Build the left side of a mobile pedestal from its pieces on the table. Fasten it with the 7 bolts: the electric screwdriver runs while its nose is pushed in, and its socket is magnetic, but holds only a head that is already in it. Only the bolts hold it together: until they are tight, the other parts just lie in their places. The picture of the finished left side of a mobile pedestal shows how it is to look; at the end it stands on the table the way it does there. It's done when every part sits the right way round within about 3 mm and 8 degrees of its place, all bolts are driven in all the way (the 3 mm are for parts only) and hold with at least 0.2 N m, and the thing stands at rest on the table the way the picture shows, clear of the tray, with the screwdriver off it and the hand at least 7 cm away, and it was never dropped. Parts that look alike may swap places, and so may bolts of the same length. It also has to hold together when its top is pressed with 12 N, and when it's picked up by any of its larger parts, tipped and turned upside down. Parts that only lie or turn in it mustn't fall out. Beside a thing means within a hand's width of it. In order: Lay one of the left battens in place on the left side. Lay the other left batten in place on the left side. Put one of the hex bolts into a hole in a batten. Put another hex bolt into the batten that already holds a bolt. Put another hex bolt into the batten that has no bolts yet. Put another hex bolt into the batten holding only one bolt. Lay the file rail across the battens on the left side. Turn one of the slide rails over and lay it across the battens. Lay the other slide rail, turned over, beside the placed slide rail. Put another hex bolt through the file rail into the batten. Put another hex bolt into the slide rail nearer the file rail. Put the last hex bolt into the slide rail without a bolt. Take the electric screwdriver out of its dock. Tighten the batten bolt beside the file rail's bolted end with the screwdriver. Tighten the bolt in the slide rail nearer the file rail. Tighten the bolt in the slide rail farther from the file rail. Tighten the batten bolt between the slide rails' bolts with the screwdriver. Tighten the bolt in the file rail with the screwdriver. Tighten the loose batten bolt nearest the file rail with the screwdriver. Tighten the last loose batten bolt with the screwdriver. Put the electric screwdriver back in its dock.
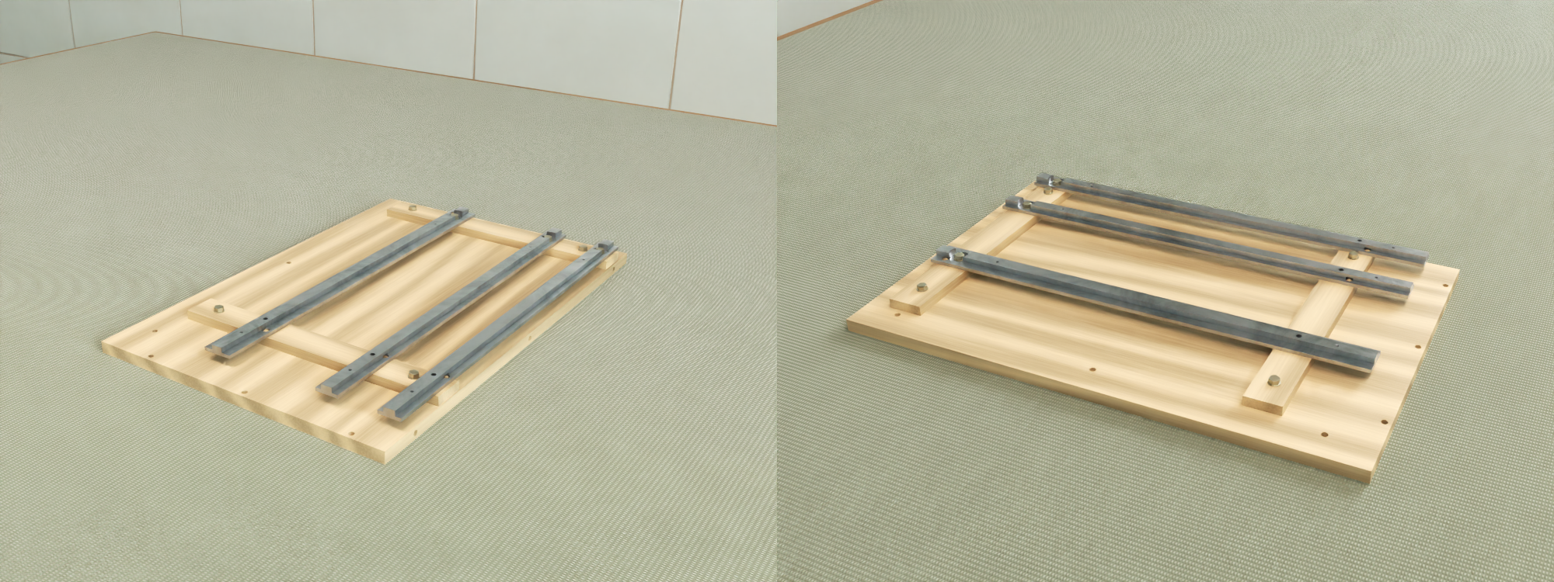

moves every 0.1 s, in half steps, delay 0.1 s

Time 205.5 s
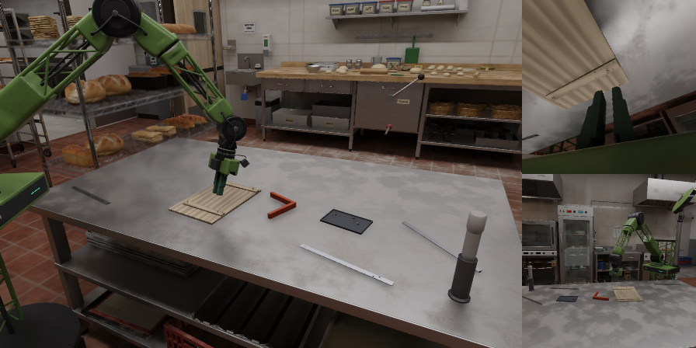C522 R458636522476595479567500425012e400488523

hold
hold
hold
hold
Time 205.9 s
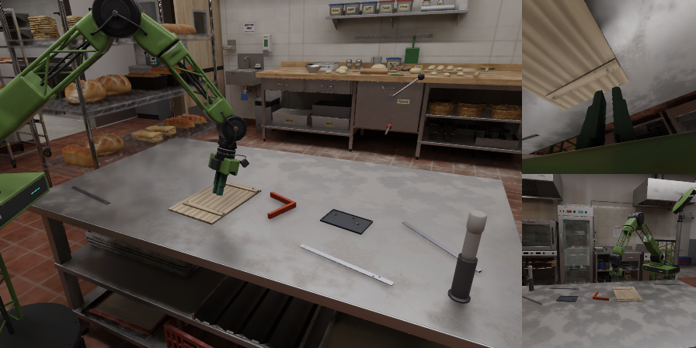C522 R458636522476595479567500425012e400488523

hold
hold
hold
hold
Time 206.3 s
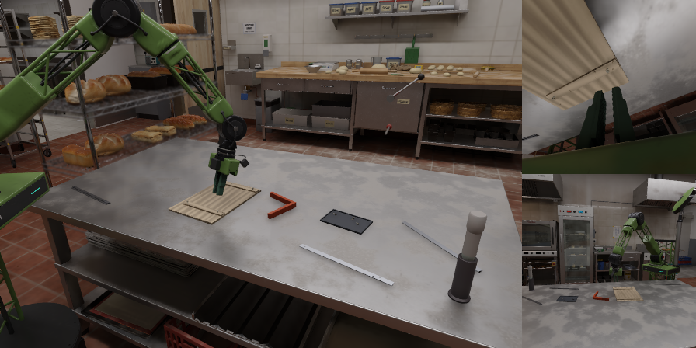C522 R458636522476595479567500425012e400488523

hold
hold
hold
hold
